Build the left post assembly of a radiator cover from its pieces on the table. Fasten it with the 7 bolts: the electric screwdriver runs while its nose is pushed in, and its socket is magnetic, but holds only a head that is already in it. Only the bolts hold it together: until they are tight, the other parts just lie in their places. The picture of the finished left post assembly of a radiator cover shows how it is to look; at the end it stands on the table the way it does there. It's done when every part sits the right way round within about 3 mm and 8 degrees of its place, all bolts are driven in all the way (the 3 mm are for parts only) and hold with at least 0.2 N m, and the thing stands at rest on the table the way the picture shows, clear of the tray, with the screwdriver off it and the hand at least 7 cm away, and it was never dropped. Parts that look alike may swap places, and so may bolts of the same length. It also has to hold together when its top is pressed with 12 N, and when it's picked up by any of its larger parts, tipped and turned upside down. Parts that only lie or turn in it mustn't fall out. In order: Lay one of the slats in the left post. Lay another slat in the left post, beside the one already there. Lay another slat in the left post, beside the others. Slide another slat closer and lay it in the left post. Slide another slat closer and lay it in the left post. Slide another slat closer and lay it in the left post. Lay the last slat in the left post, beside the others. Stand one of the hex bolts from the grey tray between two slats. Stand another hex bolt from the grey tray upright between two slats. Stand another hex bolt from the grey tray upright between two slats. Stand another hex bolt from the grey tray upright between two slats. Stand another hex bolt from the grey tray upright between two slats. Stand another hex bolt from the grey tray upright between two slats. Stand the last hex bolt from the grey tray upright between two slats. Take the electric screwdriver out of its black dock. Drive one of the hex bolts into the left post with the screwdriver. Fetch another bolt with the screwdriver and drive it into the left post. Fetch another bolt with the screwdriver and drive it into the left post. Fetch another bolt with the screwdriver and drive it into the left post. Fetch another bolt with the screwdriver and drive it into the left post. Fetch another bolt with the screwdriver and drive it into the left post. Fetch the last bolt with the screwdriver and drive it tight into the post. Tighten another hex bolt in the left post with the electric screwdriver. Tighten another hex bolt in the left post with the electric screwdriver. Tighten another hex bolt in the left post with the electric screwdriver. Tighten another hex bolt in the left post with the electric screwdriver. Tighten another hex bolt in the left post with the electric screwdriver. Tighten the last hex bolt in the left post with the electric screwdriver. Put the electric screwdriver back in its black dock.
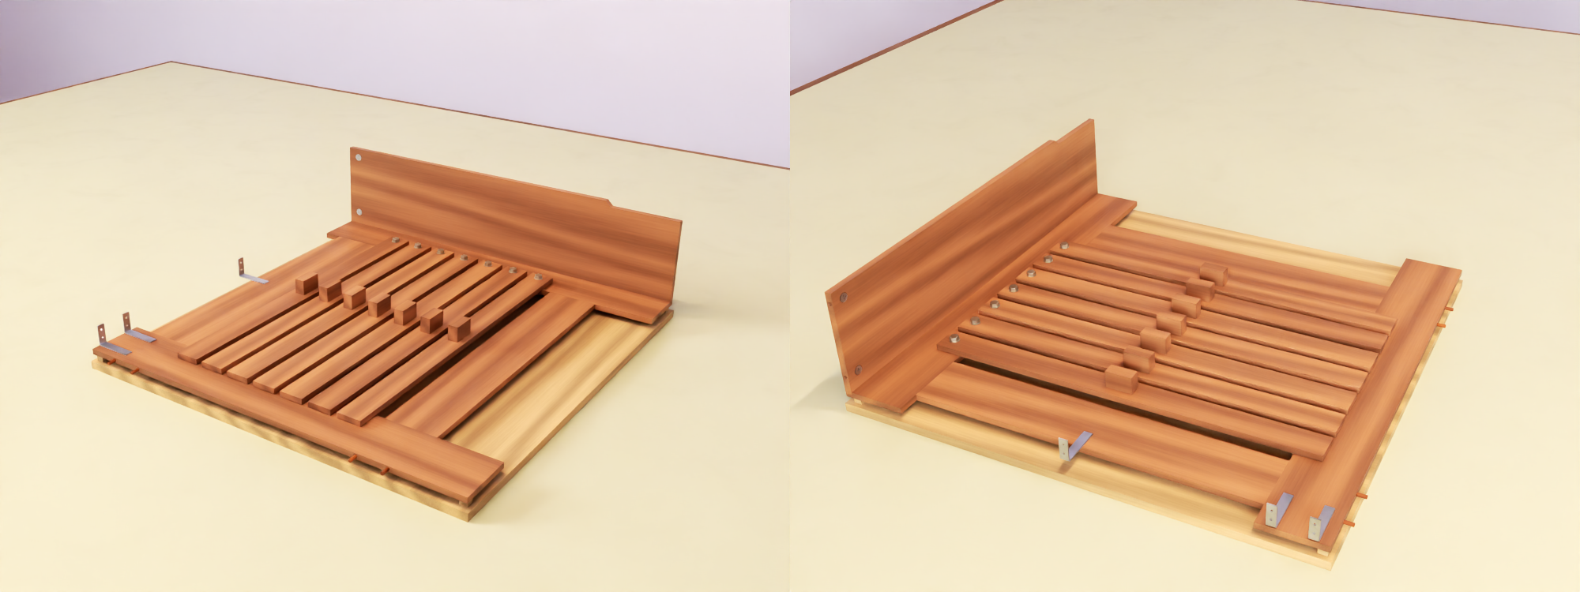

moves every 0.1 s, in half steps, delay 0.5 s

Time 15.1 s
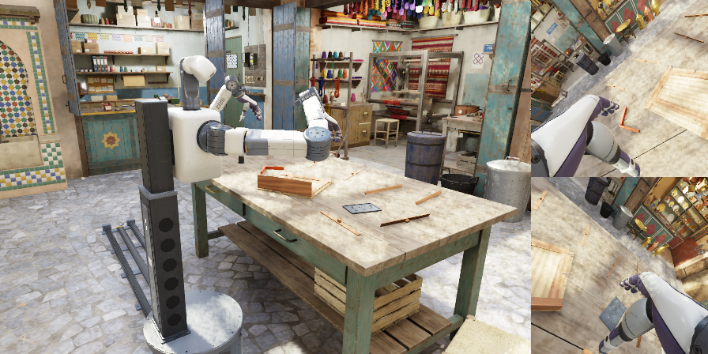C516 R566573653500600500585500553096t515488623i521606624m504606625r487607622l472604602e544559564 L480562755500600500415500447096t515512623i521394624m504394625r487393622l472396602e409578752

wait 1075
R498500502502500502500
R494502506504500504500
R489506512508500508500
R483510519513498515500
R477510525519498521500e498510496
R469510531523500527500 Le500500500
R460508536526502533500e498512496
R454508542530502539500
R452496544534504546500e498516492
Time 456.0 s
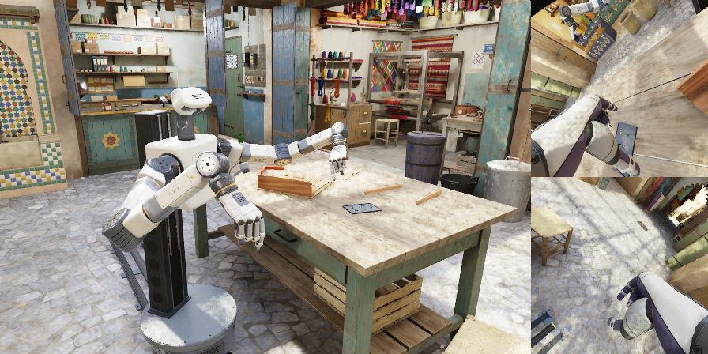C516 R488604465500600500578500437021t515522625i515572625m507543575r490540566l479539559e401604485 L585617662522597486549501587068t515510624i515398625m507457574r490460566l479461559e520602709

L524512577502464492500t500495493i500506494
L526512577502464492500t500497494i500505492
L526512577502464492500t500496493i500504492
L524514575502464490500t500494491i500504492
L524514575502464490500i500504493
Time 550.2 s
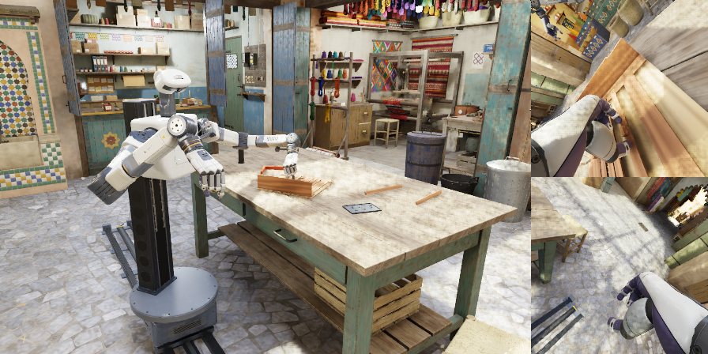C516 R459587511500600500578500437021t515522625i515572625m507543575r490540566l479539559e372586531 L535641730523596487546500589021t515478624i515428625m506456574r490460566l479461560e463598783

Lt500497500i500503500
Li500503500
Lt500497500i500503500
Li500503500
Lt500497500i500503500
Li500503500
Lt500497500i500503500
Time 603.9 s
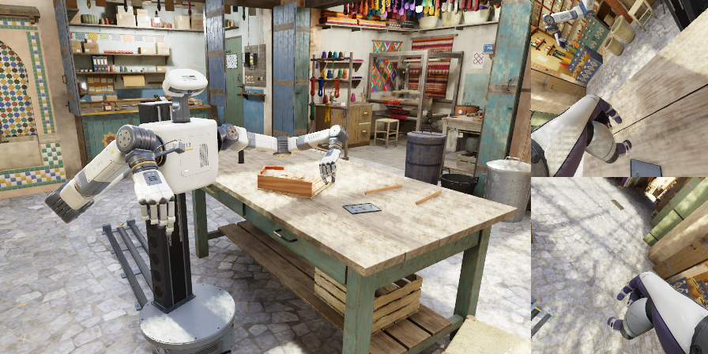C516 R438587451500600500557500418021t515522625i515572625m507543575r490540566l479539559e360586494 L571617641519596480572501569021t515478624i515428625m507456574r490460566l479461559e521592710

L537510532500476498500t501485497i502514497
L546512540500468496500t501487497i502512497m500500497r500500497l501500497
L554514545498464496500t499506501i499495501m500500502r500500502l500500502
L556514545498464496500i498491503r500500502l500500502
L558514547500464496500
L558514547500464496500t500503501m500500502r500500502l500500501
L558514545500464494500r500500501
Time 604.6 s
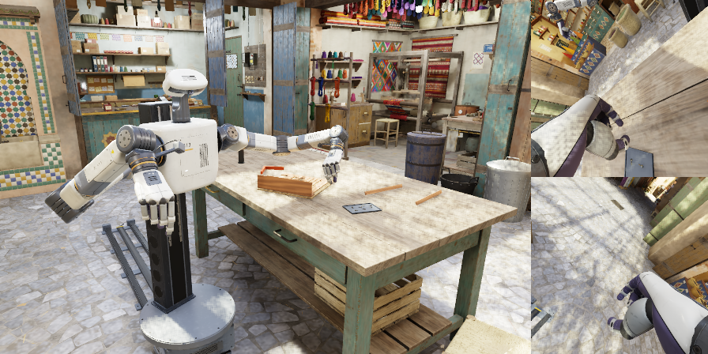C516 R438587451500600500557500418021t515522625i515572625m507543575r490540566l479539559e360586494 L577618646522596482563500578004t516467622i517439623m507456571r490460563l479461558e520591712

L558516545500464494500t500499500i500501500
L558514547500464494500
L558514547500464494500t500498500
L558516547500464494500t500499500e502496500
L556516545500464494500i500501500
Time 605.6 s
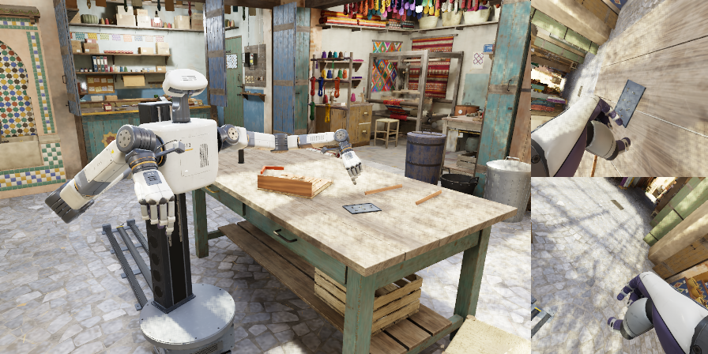C516 R438587451500600500557500418021t515522625i515572625m507543575r490540566l479539559e360586494 L607626671535594501503498600013t515473624i515433625m507457575r490460566l479461560e517588716

L556520545500464492500
L544530536500472494500
L535538526502480496500
L519536513502488498500
L508530502
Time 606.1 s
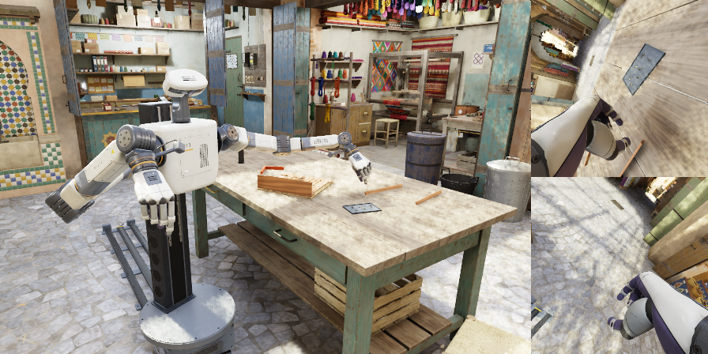C516 R438587451500600500557500418021t515522625i515572625m507543575r490540566l479539559e360586494 L622630683537592513471498596013t515473624i515433625m507457575r490460566l479461560e520590712

L500518500
hold
hold
hold
hold
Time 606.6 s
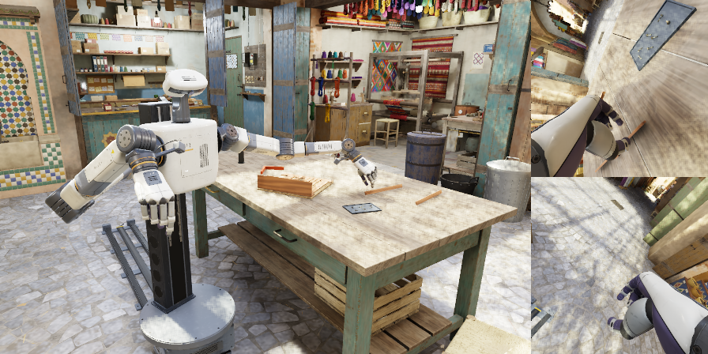C516 R439587451500600500557500418021t515522625i515572625m507543575r490540566l479539559e360586494 L631638690537591520453499588013t515473624i515433625m507457575r490460566l479461560e524594705

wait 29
L502504500
L504510498500500498500
L504518496
L502526498
L500526500
L500520502
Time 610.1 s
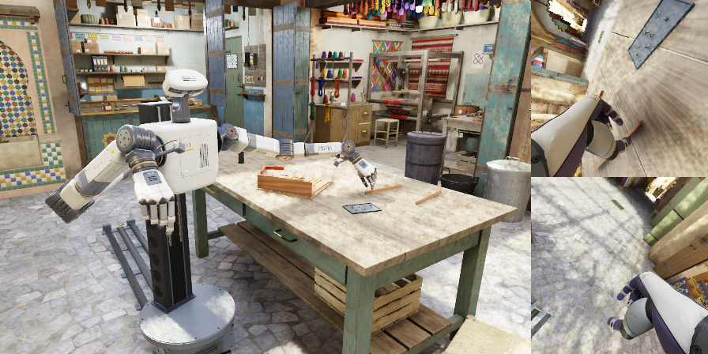C516 R438587451500600500557500418021t515522625i515572625m507543575r490540566l479539559e360586494 L631639690537591520453499588013t515473624i515433625m507457575r490460566l479461560e524594704

L500512500
L500506500
hold
hold
Lt500496500i500505500
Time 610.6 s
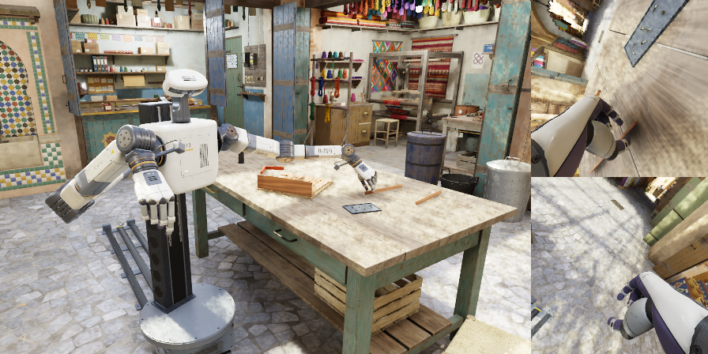C516 R438587451500600500557500418021t515522625i515572625m507543575r490540566l479539559e360586494 L632644690538590520453500588013t515473624i515433625m507457575r490460566l479461560e524596703

hold
Lt500496500i500505500
Lt500496500i501506500
Lt500496500i501505500
Lt500496500i501506500
Lt500496500i501506500
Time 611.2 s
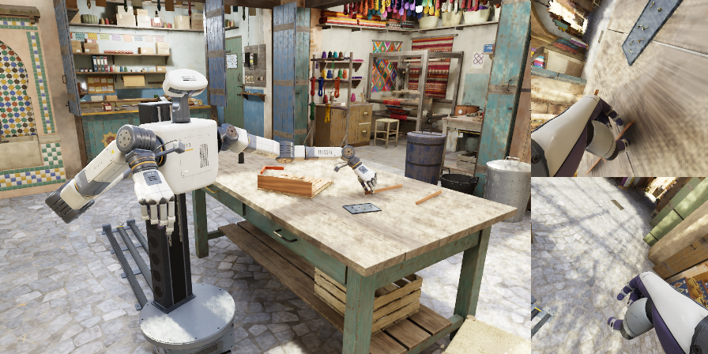C516 R438587451500600500557500418021t515522625i515572625m507543575r490540566l479539559e360586494 L632646690538590520453500588012t515472624i515434626m507457575r490460566l479461560e524597702

Lt499496500i500506500
Lt500495500i500503500
Lt500497499i500505498m499500499
Lt501494498i501508497m500500497r500500498l500500498
Lt501493497i502510496r500500497
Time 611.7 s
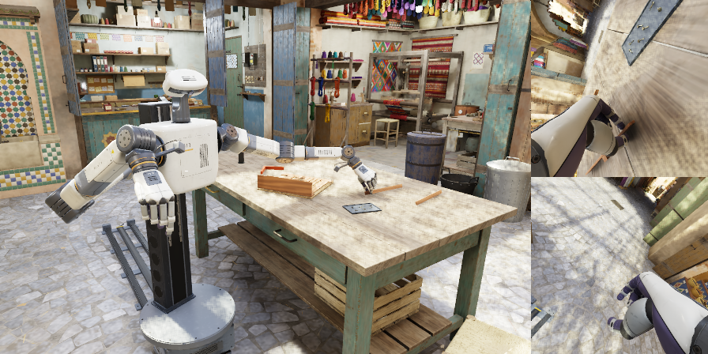C516 R438587451500600500557500418021t515522625i515572625m507543575r490540566l479539559e360586494 L632646690538590520453500588001t515466624i516443626m507457575r490460566l479461560e524597702

Lt501491497m500500497r500500497l501500497
Lm500500497r500500497
Lm500500497r500500497l501499497
Lm500500497r500500497
Lm500500497r500500497l500500498
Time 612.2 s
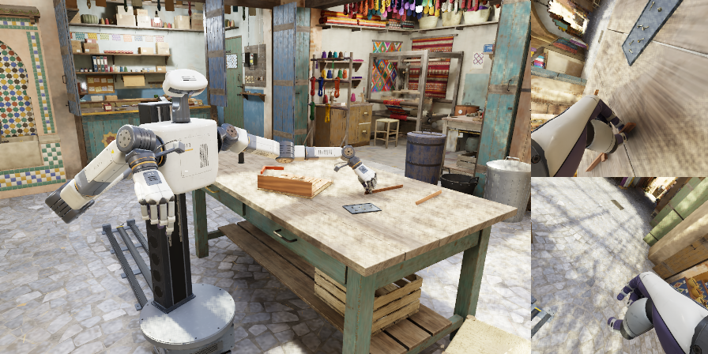C516 R438587451500600500557500418021t515522625i515572625m507543575r490540566l479539559e360586494 L632646690538590520453500588000t515463624i516447626m506456573r490460565l479461559e524597702

Lm500500497r500499497l500500498
Lm500500497l500500498
Lm500500497r500499498l500499498
hold
Lm500499498r499499499l500499499
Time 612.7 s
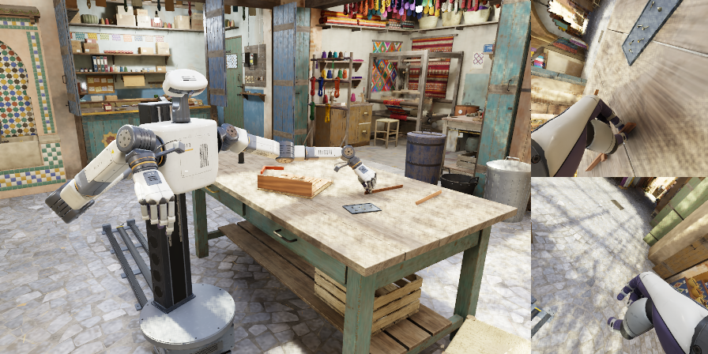C516 R438587451500600500557500418021t515522625i515572625m507543575r490540566l479539559e360586494 L632646690538590520453500588000t515463624i517448625m506456568r490460560l479460554e524597702

Lr499499499
Lt502491497m500499499
Li501508497r500499499l500499499
L498500498
L488498493498506500500
L477496487498514500500t501492498
L463496480500520500500
L453498474500526502500
L447498469500530502500
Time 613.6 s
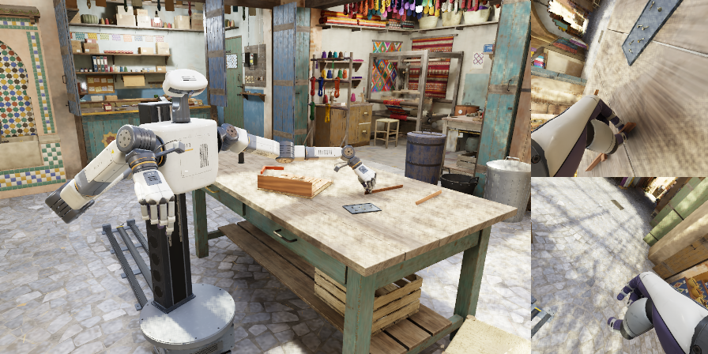C516 R438587451500600500557500418021t515522625i515572625m507543575r490540566l479539559e360586494 L632646690538590520453500588000t515462624i517448625m506455563r490458556l479459551e524597702

L444500467500532500500e472488541
L442500465500534500500
L440500465498534502500
L442502467498532502500
L445502469500532500500
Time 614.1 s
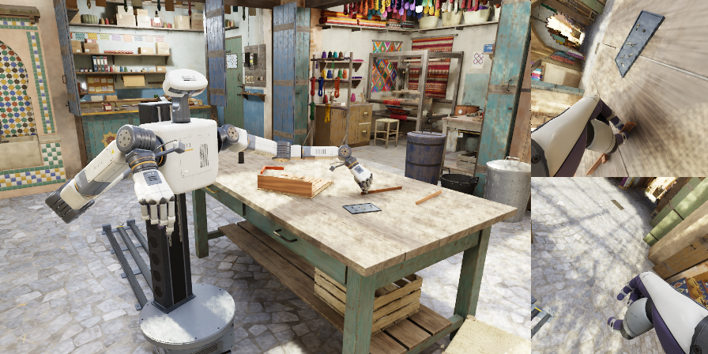C516 R438587451500600500557500418021t515522625i515572625m507543575r490540566l479539559e360586494 L625645686540590515465500594000t515462624i516447625m506455563r490457556l478458551e519598709

L453502474500528500500
L461502478498522502500
L473502485498514502500
L483504489500510500500
L490502496
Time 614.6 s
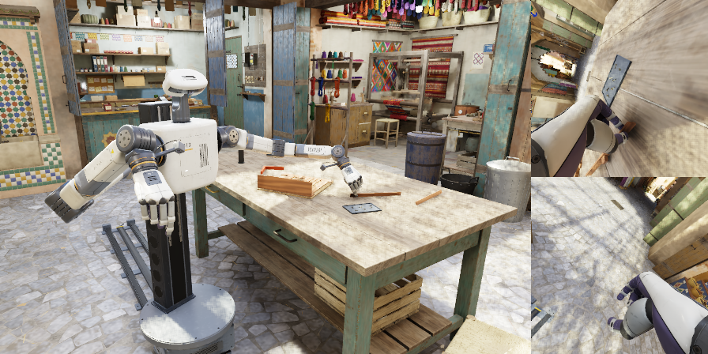C516 R438587451500600500557500418021t515522625i515572625m507543575r490540566l479539559e360586494 L611645677542591504491500600000t515462624i516447625m506455563r490457556l478458551e513595718

hold
L500500500
hold
hold
hold
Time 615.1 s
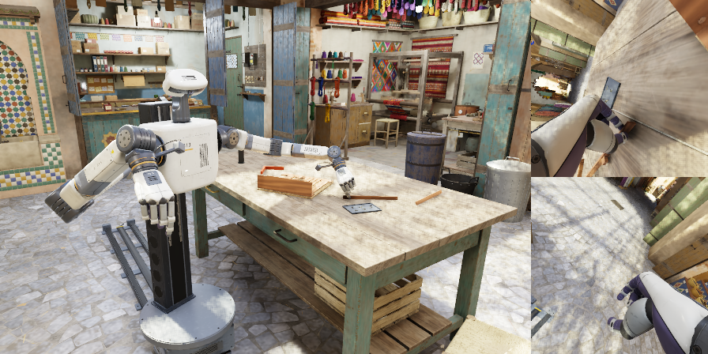C516 R438587451500600500557500418021t515522625i515572625m507543575r490540566l479539559e360586494 L601646671542590495511500599000t515462624i516447625m506455563r490457556l478458551e510595721

Lt501495498i501505498
Lt500499500i500501500
Lt500502500i500498500
Lt500504500i500497500
Lt500508500i499490500m500500502r500501502l500501501
L500494498t500511500i499487500r500503503
L500488498t500506500i499490500m500501507r500502506l501502505
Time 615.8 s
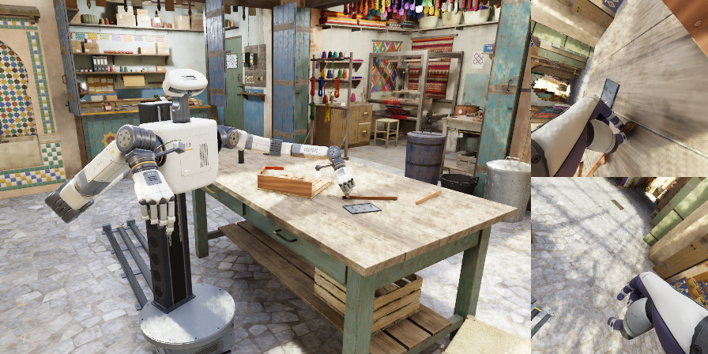C516 R438587451500600500557500418021t515522625i515572625m507543575r490540566l479539559e360586494 L600646671542590495512500599000t515462624i516447625m506455563r490457556l478458551e510595721

L500480500i499496500m500503506r500501504l500501503
L500476500m500501506r500500503l501501506
L500474500m500500505r500500502l500501504
L500480500r500500502l500501504e504482502
Lr500500502l500500502
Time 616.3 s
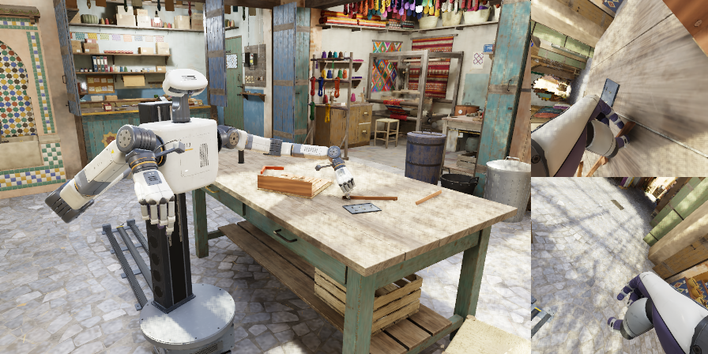C516 R438587451500600500557500418021t515522625i515572625m507543575r490540566l479539559e360586494 L600645671542591495512500599009t515470624i516438626m507455564r490459557l478459552e510595721

L500496500r500500502
L500500500r500500502
Lr500500502
hold
hold
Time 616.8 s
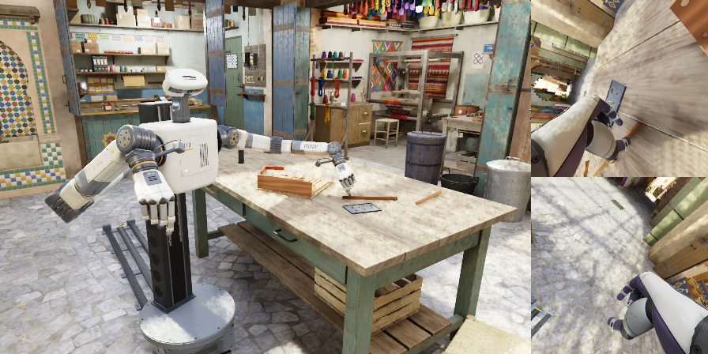C516 R438587451500600500557500418021t515522625i515572625m507543575r490540566l479539559e360586495 L600640671542591495512500599013t515473624i515434626m507457573r490460563l478461559e510592722

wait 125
L500486500
L500466500
L500442500
L500428500
L500428500
L500434500
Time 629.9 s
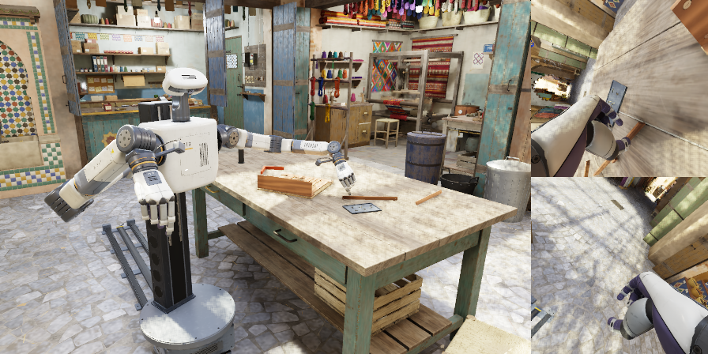C516 R438587451500600500557500418021t515522625i515572625m507543575r490540566l479539559e360585495 L600639671542590495512500599013t515473624i515434626m507457574r490460566l479461560e510591722

L500448500
L500464500
L500480500
hold
hold
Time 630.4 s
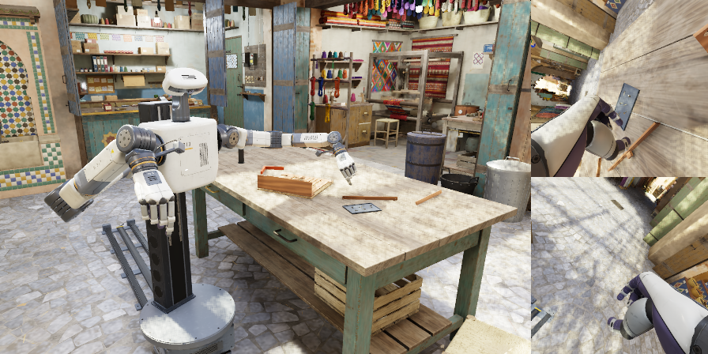C516 R438587451500600500557500418021t515522625i515572625m507543575r490540566l479539559e360585495 L601625671542590495512500599013t515473624i515434626m507457574r490460566l479461560e510585723

hold
hold
hold
B502500500
B510497500
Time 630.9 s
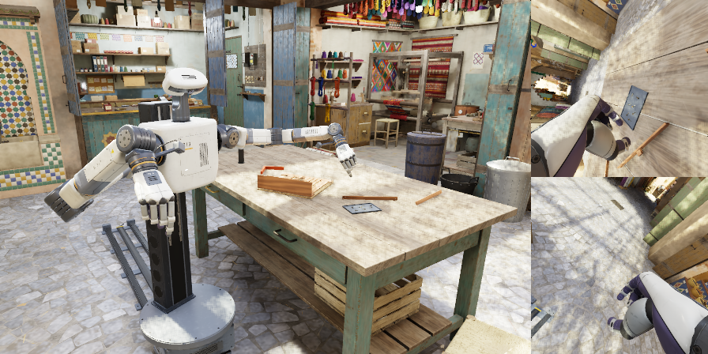C516 R438587451500600500557500418021t515522625i515572625m507543575r490540566l479539559e360585495 L601617671542590495512500599013t515473624i515434626m507457574r490460566l479461560e511581724

B522492500
B536488500
B547485500
B554482500
B557481500
B556482500
B549484500
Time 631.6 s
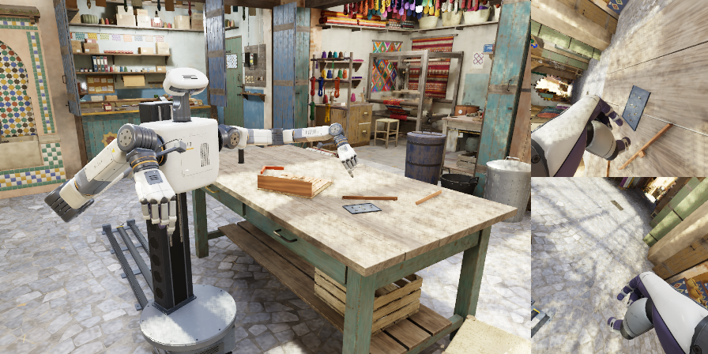C516 R440586448500600499557499418021t515522625i515572625m507543575r490540566l479539559e362585491 L603617668543590495512500599013t515473624i515434626m507457574r490460566l479461560e513581720

B541486500
B529491500
B515495500
hold
hold
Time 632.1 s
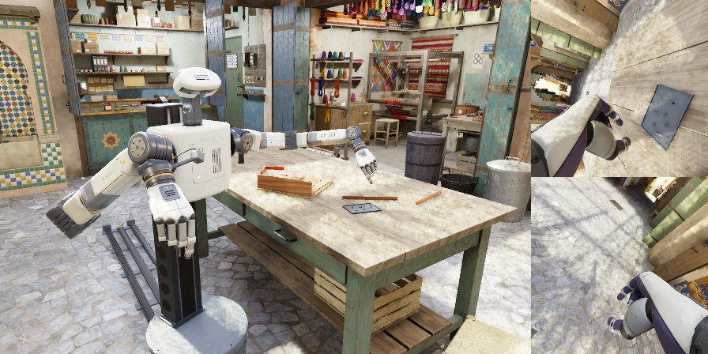C516 R457587422500600500557500418021t515522625i515572625m507543575r490540566l479539559e378585466 L619617642542591495512500599013t515473624i515434626m507457574r490460566l479461560e529581695

hold
hold
hold
hold
hold
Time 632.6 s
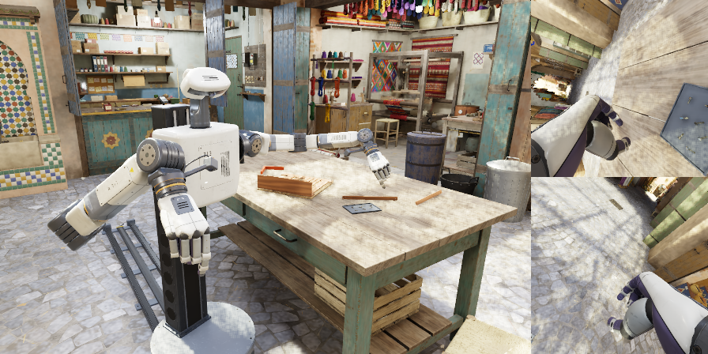C516 R464587410500600500557500418021t515522625i515572625m507543575r490540566l479539559e385585453 L626617629542591496512499599013t515473624i515434626m507457574r490460566l479461560e537581682

hold
hold
hold
hold
hold
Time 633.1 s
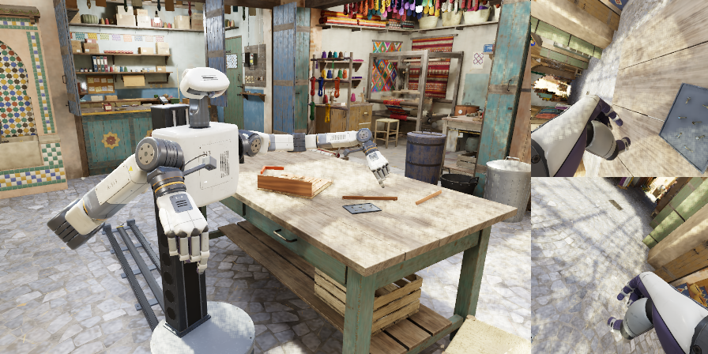C516 R464587410500600500557500418021t515522625i515572625m507543575r490540566l479539559e385585454 L626617630542591495512500599013t515473624i515434626m507457574r490460566l479461560e536581683

hold
hold
hold
L500502504500494500500
L500504510500488502500t500501500i500499500
L499508518498480504500
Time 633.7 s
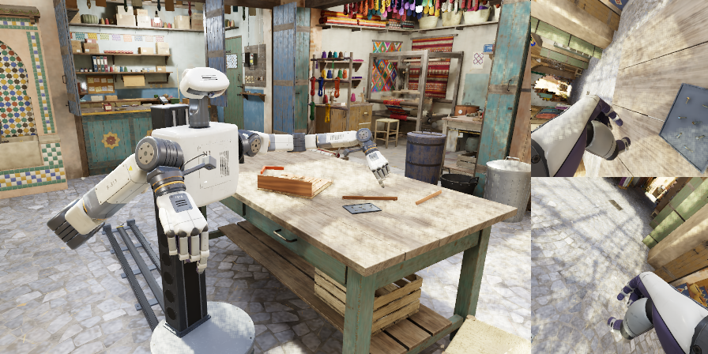C516 R464587410500600500557500418021t515522625i515572625m507543575r490540566l479539559e385585454 L626617630542590495512500599013t515473624i515434626m507457574r490460566l479461560e536581683

L501508526498472504500t500502500i500498500
L500510532498466504500
L502510534498464504500t500502500i500498500
L502512534496462504500
L502512534496462504500
L502512534498462504500
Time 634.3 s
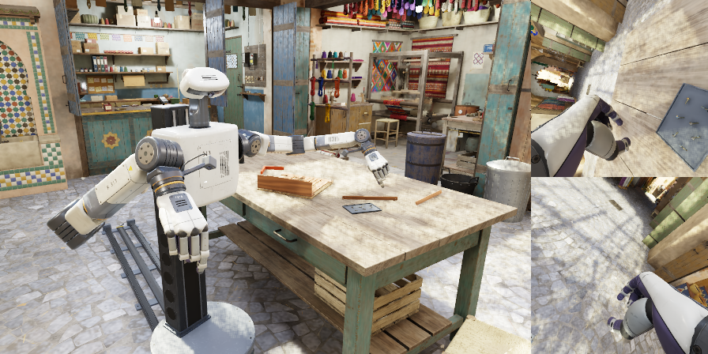C516 R464587410500600500557500418021t515522625i515572625m507543575r490540566l479539559e385585454 L626618633541591499501501600014t515474624i515433626m507457574r490460566l479461560e535585683

L502510534498464504500t500501500i500499500
L502510534498464504500
L502512534498464504500t500501500e484508509
L502512534498462504500t500501500
L500512534498462504500t500501500i500499500
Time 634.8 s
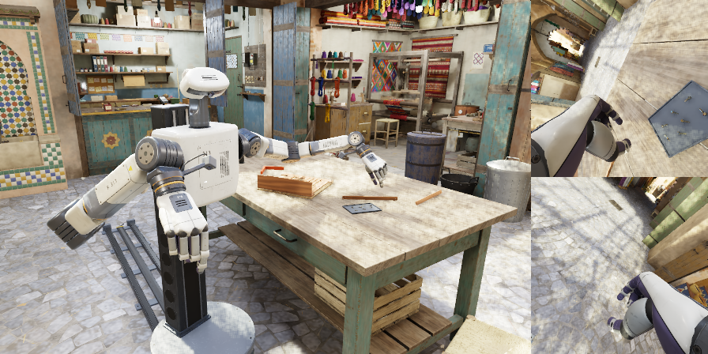C516 R464587410500600500557500418021t515522625i515572625m507543575r490540566l479539559e385585454 L626621642536593509468503595017t515476624i515431626m507457574r490460566l479461560e529593685

L502510534498462504500
L504510534498462504500t500501500
L504512534498462504500
L502514534500464502500t500501500i500499499
L502512536500464502500
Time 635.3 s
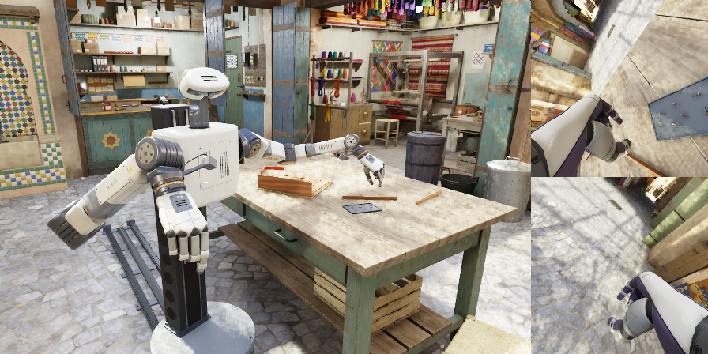C516 R464587410500600500557500418021t515522625i515572625m507543575r490540566l479539559e385586454 L626624652528594518439504579018t515477624i515430626m507457574r490460566l479461560e525597687

L502512536498462504500i500499500
L502512536498462504500
L502514536500462504500e502492502
L502518534500462502500
L502520534498464502500
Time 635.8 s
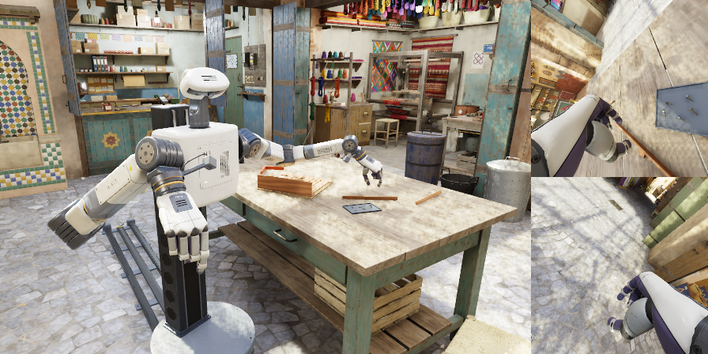C516 R464587410500600500557500418021t515522625i515572625m507543575r490540566l479539559e385586454 L627627661519595524416503554020t515478624i515429625m507457574r490460566l479461560e523599688

L503528530498470502500
L503534522500476504500
L501534512500486502500
L500530504
L498518500
